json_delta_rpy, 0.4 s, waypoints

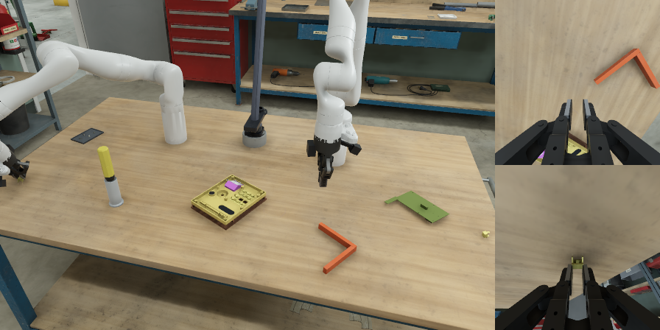R 485 -750 34, -45 -21 -86, 38 -92 3, 14. L 403 312 152, 1 1 -100, 97 26 1, 16. Camera 1350 345 812, -80 -22 -55, -26 96 -1

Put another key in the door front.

{"right": {"position": {"x": -0.2, "y": -0.1, "z": 1.9}, "rotation": {"roll": 0.5, "pitch": 0.1, "yaw": 0.0}, "grip": 0.00}, "left": {"position": {"x": -0.4, "y": -2.2, "z": 1.0}}}
